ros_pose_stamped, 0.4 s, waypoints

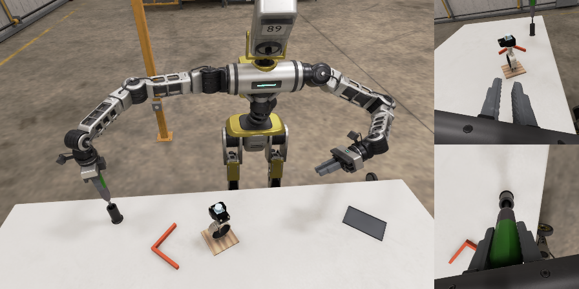R 381 -643 231, 0 0 -100, -97 -26 0, 30. L 425 143 284, 20 -92 -35, -93 -7 -36, 16. Base. Camera 1019 -227 944, -76 2 -65, 5 100 -3
right_pose: {position: {x: 0.3812, y: -0.6428, z: 0.2313}, orientation: {x: 0.793, y: -0.610, z: -0.001, w: 0.002}}
right_gripper: {position: 0.0304}
left_pose: {position: {x: 0.4249, y: 0.1433, z: 0.2838}, orientation: {x: 0.528, y: -0.629, z: 0.507, w: 0.263}}
left_gripper: {position: 0.0162}
base: {forward: 0.0000, left: 0.0000, turn_left: 0.000}

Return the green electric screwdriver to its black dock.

right_pose: {position: {x: 0.3808, y: -0.6428, z: 0.1900}, orientation: {x: 0.792, y: -0.610, z: 0.000, w: 0.002}}
right_gripper: {position: 0.0009}
left_pose: {position: {x: 0.4247, y: 0.1435, z: 0.2839}, orientation: {x: 0.528, y: -0.628, z: 0.507, w: 0.264}}
